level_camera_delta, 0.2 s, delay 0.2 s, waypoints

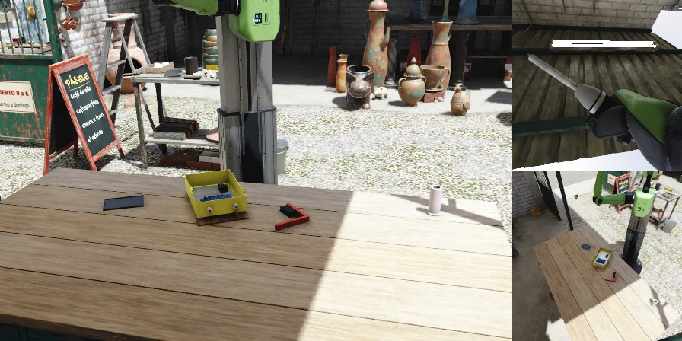R -375 -404 1908, -41 -86 29, 17 -38 -91, 0, tips 36 65 102, 19 34 72, 6 33 72, -9 30 66. Base. Camera 1590, -1 37 93, 100 3 0

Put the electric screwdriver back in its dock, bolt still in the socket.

R499498501500500500500t497506497i503511482m499512485r499514488 B500500499
